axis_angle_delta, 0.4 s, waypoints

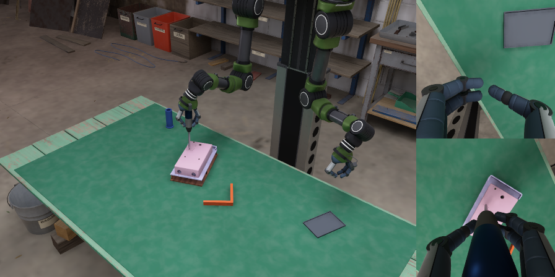R 498 -231 238, -4 -6 -100, -87 49 0, 25, tips 0 -20 144, 12 23 146, -12 21 146. L 265 440 134, 0 0 -100, 86 -50 0, 8, tips 0 13 130, 12 -12 130, -12 -12 130. Base. Camera 1633 961 1231, -61 -57 -55, -68 73 -1

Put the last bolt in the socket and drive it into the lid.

right position: 0.0 0.0 -0.6; rotation: 0.29 0.50 0.82 0.6; gripper: 1.1; thumb: 0.0 1.8 -0.7; index: 0.0 -1.7 -0.5; middle: 0.0 -1.3 -0.4
left rotation: -0.85 -0.52 0.00 0.4; gripper: 0.8; thumb: 0.0 0.0 0.0; index: 0.0 0.0 0.0; middle: 0.0 0.0 0.0
base: 0.0 0.1 0.0
